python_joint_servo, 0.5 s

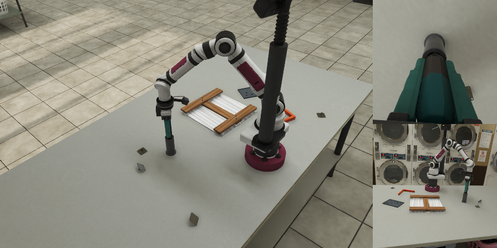R joints -36 32 99 -15 56 -25, 337 242 121, 0 0 -100, -71 70 0, 27. Camera -442 906 975, 55 -55 -62, -73 -68 -5
arm.servo_j([-0.624, 0.563, 1.733, -0.265, 0.983, -0.428])
arm.gripper.move(0.027)

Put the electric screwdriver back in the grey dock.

arm.servo_j([-0.622, 0.577, 1.744, -0.253, 0.953, -0.425])
arm.gripper.move(0.000)
